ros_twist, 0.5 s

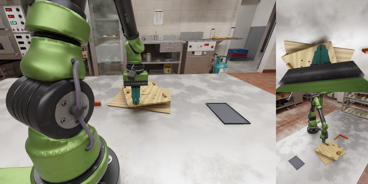R 305 -125 49, -5 1 -100, -4 100 1, 5. Camera -174 -122 314, 90 -2 -43, -3 -100 -1

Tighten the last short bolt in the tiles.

twist: {linear: {x: -0.001, y: 0.005, z: 0.000}, angular: {x: 0.00, y: 0.00, z: -0.51}}
gripper: {position: 0.007}
